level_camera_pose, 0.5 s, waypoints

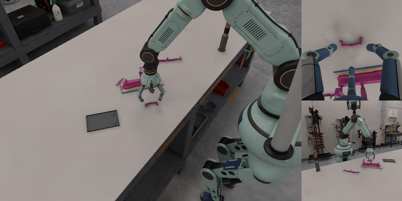R -5 791 786, 0 100 0, -90 0 43, 83, tips 0 -49 147, 43 25 147, -43 25 147. Base. Camera 836, 0 73 69, 100 1 0
R499698446500600500410500543083t500500500i500500500m500500500 B500500500

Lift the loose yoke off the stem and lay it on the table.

R498698447500600500404500529083
